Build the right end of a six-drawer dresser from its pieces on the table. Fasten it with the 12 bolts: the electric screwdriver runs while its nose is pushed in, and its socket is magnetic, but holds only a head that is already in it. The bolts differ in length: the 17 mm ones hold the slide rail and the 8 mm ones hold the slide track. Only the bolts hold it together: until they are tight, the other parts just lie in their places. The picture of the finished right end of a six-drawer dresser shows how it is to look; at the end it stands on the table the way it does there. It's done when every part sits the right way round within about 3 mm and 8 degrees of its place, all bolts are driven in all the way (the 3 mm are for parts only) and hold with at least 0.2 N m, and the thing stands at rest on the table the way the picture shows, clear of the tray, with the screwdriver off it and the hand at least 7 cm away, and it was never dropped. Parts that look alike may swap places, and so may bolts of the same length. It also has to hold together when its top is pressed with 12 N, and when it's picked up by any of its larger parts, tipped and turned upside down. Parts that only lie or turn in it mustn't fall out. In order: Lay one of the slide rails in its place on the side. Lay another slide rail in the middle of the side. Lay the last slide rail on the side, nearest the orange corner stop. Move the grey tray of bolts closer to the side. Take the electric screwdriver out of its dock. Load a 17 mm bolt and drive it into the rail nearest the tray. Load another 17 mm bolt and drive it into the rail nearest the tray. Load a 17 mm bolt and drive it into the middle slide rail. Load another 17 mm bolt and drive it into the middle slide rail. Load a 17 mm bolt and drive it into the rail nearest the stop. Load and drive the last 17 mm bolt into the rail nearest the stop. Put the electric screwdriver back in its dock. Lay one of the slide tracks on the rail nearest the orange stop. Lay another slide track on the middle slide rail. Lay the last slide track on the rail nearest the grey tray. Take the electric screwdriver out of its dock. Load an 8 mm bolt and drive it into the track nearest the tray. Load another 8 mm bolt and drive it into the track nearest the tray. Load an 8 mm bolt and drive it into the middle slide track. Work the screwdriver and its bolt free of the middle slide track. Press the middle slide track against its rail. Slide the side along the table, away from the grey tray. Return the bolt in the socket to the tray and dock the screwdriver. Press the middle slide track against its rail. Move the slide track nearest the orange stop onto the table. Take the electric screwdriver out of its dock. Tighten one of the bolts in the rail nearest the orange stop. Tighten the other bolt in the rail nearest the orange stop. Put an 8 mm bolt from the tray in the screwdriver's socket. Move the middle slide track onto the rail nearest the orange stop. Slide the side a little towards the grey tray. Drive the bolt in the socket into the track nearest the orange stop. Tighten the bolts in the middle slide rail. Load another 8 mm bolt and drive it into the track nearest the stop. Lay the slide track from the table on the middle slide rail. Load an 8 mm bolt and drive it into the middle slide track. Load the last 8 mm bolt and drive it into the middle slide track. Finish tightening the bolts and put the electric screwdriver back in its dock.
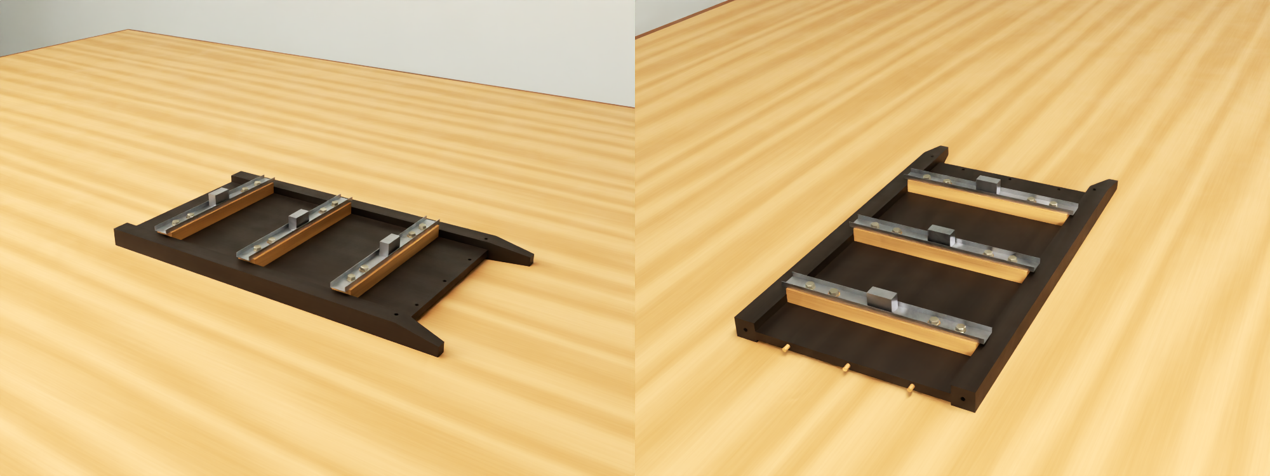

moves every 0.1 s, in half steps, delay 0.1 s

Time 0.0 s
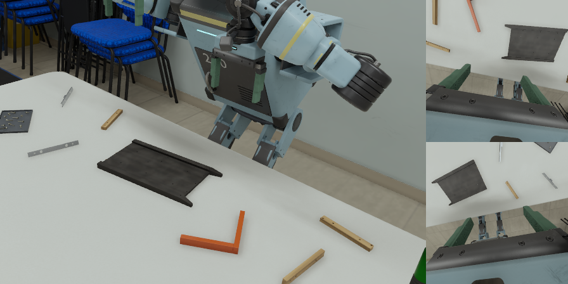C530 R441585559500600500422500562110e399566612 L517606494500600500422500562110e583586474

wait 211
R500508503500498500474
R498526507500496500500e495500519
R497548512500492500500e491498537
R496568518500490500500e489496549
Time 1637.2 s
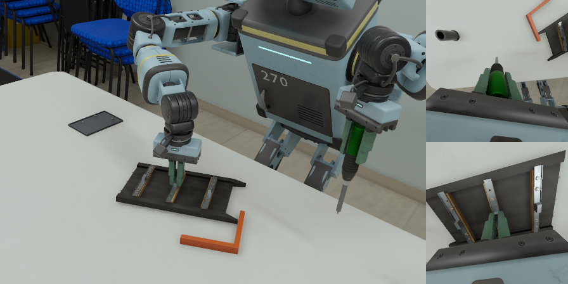C530 R485668485500600500402500520007e457592554 L574611437499600499448500586031e647579451

hold
hold
hold
hold
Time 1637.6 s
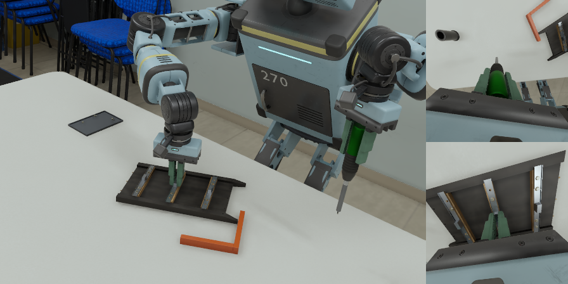C530 R485668485500600500402500520007e457592554 L574611437499600499448500586031e647579451

hold
hold
hold
hold
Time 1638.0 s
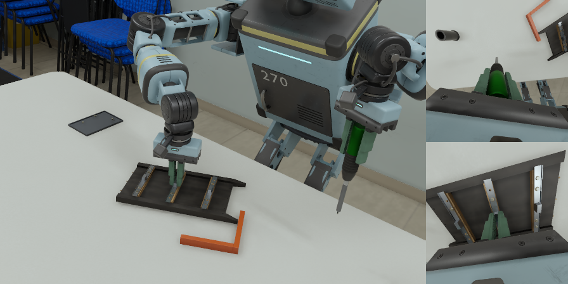C530 R485668485500600500402500520007e457592554 L574611437499600499448500586031e647579451

hold
hold
hold
hold
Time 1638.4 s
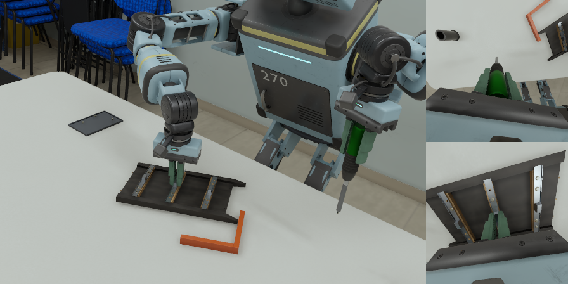C530 R485668485500600500402500520007e457592554 L574611437499600499448500586031e647579451

hold
hold
hold
hold
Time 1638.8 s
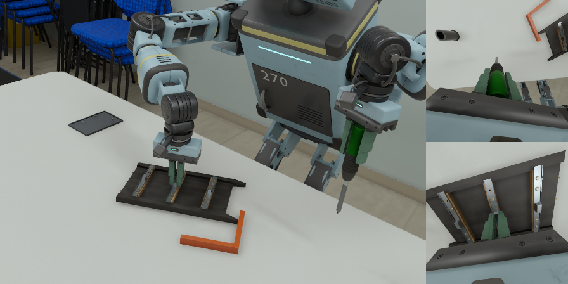C530 R485668485500600500402500520007e457592554 L574611437499600499448500586031e647579451

R501500502
hold
R501500502
R500500500
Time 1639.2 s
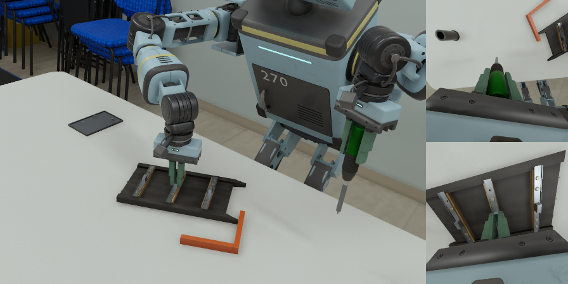C530 R485669486500600500402500520007e457593554 L574611437499600499448500586031e647579451

R500502500
R500502500
hold
R500498500500500500513
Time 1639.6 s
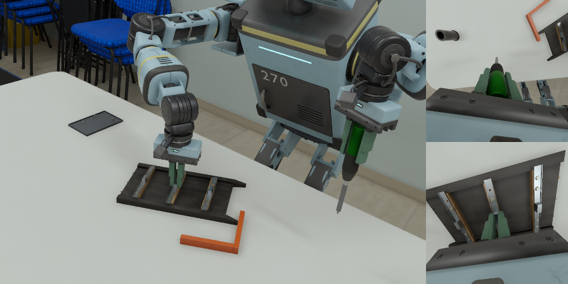C530 R485669485500600501402500520007e457593554 L574611437499600499448500586031e647579451

hold
hold
hold
hold
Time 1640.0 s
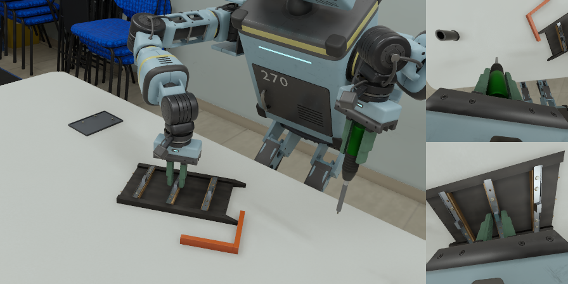C530 R485669485500600501402500520020e457593554 L574611437499600499448500586031e647579451

hold
hold
hold
hold
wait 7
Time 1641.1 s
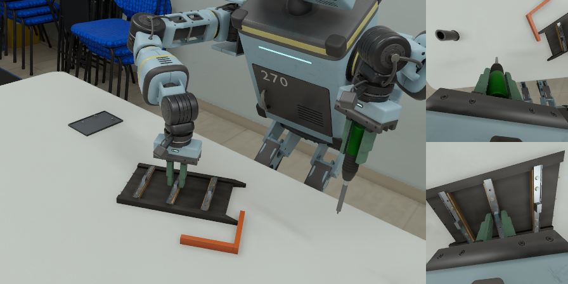C530 R485669485500600501402500520020e457593554 L574611437499600499448500586031e647579451

hold
hold
hold
hold
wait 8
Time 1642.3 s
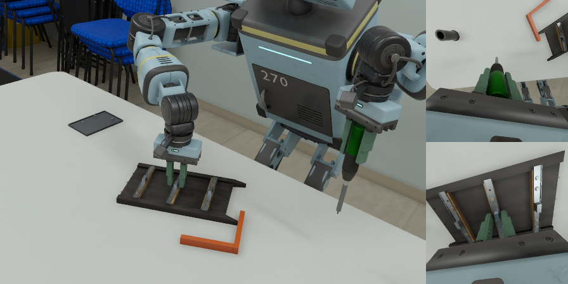C530 R485669485500600501402500520020e457593554 L574611437499600499448500586031e647579451

hold
hold
hold
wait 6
R500492500 L492498506
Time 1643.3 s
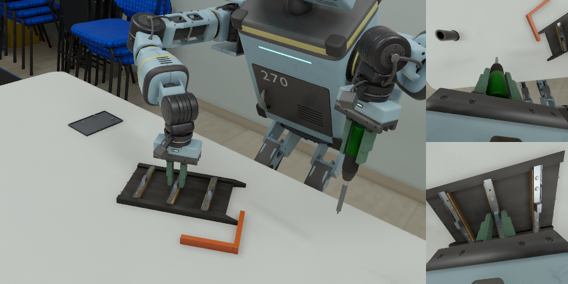C530 R485669485500600501402500520020e457593554 L574611437499600499448500586031e647579451

R500474500 L478498517
R500452500496506495500e491470512 L462498532
R501436504490520487500 L445496546
R505440509487536477500 L429496556e440478489
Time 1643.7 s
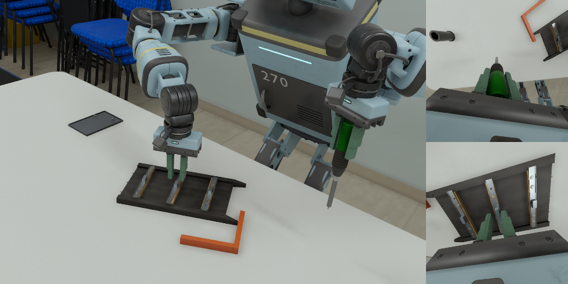C530 R485662485502600499403503524020e456590555 L568611442499600499448500586031e643578450

R507462512484552467500 L420498560
R511482514484562457500 L419498561
R511488514486564453500 L419496561
R508486514490562449500 L421494562e419476500
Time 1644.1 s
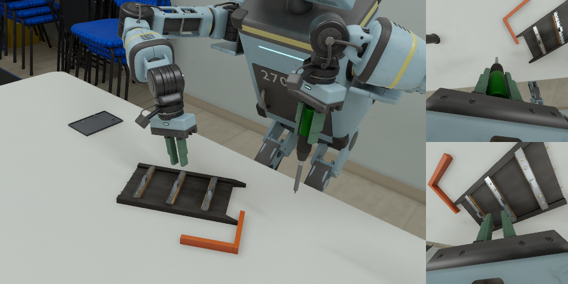C530 R487654488524595482424530557020e448589567 L551610454499600499448501586031e628574448

R507486515494558447500 L423496563
R507484515497556444500 L424498565
R508486517501552440500 L423500563e416484516
R508486517505550438492 L421496562
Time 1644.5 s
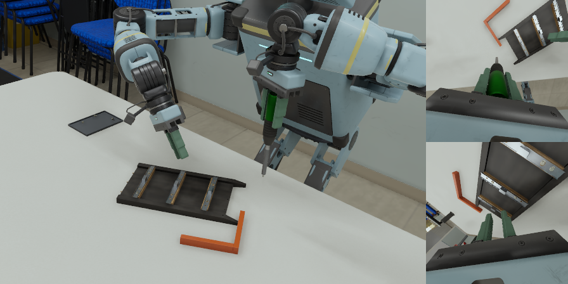C530 R489651491548580463472554580020e441596583 L534610468499600499448501586031e610570449

R508488519509546434500 L421494562
R506488521510540431500e495546562 L423494561e415484531
R507494525511536430500 L425496557
R507494528516532429500 L431496552
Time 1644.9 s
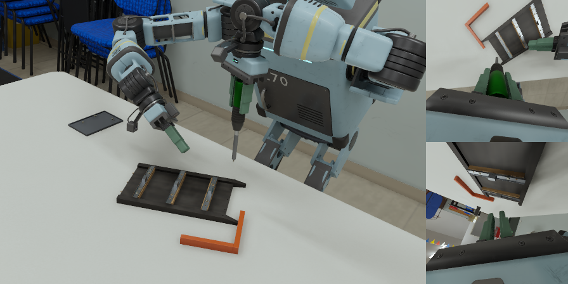C530 R490648495566554448526548584012e439606597 L517609481499600499448501586031e591566454

R507494528519526427500 L446502545
R507494522518520430500 L460508537
R514498514516514439500 L468514528e468500520
R524500501513510454500 L476514521
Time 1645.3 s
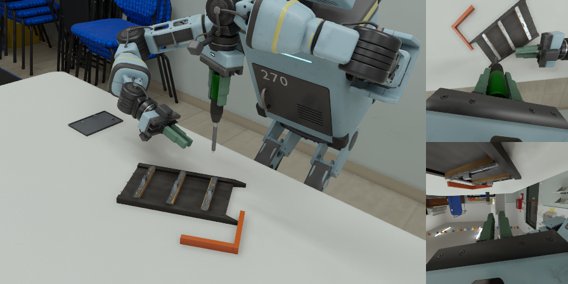C530 R492647501576524440558513580012e441618608 L506611490499600499448501586031e578566461

R532502485506504475500
R534504476503502490500
R535506473500500497500e505506468
R527504479 L500498500
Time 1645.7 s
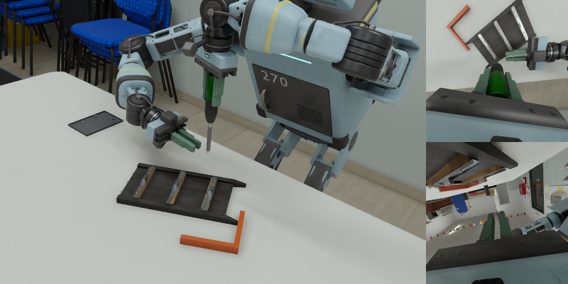C530 R498648497578514438562499578012e443625607 L504612492499600499448500586031e575566463

R511502489
hold
R500500500 L500498500
hold
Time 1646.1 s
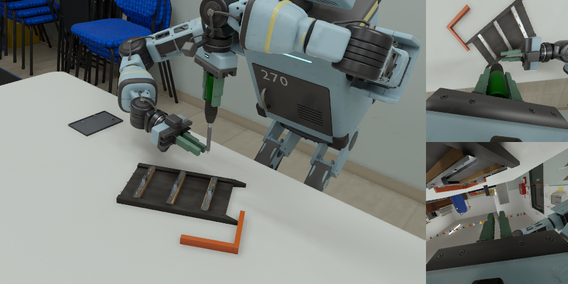C530 R500648495578514439562500578012e443625603 L504612492499600499448501586031e575566463

hold
hold
hold
hold
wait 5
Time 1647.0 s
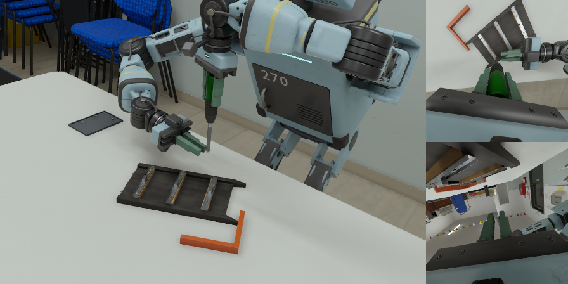C530 R501648495578514439562500578012e443625603 L504612492499600499448500586031e575566463

hold
hold
hold
hold
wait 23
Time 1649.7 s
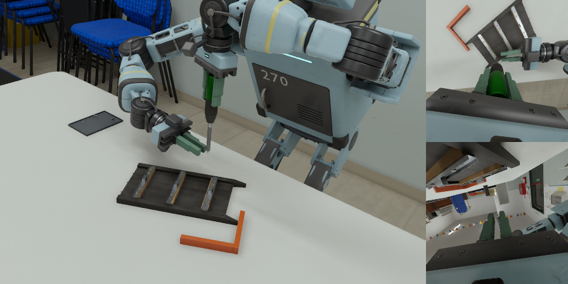C530 R501648495578514439562500578012e443625603 L504612492499600499448500586031e575566463

hold
hold
hold
hold
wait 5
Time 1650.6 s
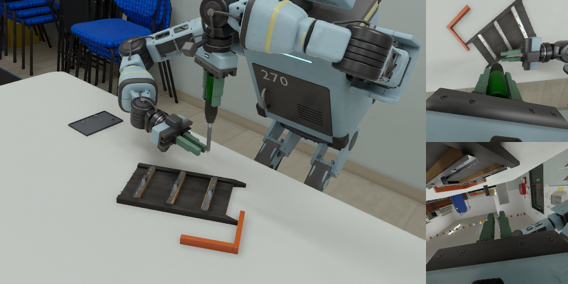C530 R501648495578514439562500578012e443625603 L504612492499600499448500586031e575566463

hold
hold
hold
hold
hold
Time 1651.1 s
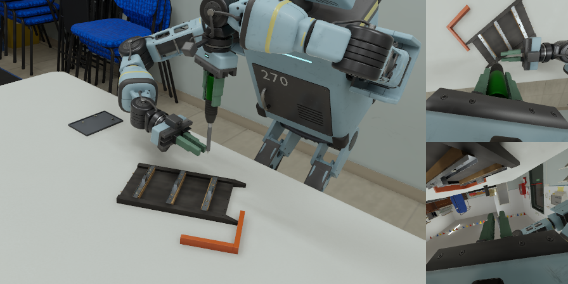C530 R501648495578514439562500578012e443625603 L504612492499600499448500586031e575566463

hold
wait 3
R502500499
R508500497
R511502494
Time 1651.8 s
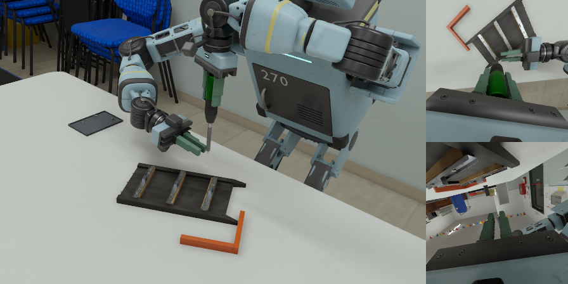C530 R501648495578514439562500578012e443625603 L504612492499600499448500586031e575566463

R511502491
R508502491
R505500493
hold
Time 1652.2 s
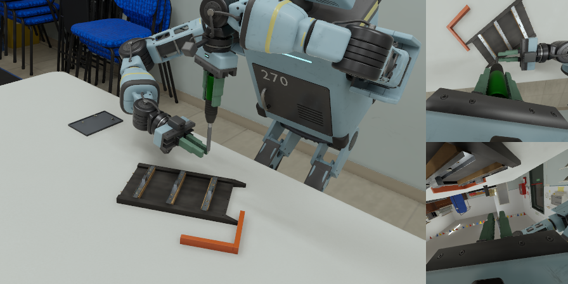C530 R503648493578514439562500578012e444626601 L504612492499600499448501586031e575566463

hold
hold
hold
hold
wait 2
